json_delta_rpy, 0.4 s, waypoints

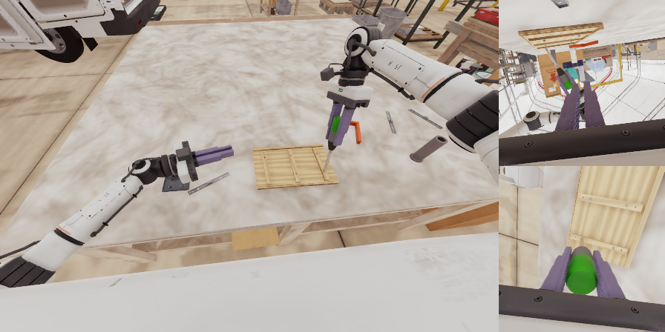R 500 -330 150, -36 2 -93, 93 4 -35, 38. L 503 22 128, 27 -96 -8, 96 27 0, 9. Base. Camera 141 -8 557, 56 -6 -82, -11 -99 0

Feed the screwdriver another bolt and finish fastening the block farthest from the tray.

{"right": {"position": {"x": 9.9, "y": -1.1, "z": 25.0}, "rotation": {"roll": -0.2, "pitch": -0.2, "yaw": 0.1}, "grip": 0.22}, "left": {"position": {"x": 0.5, "y": 0.6, "z": 0.3}, "rotation": {"roll": -0.7, "pitch": -0.2, "yaw": -0.2}}}
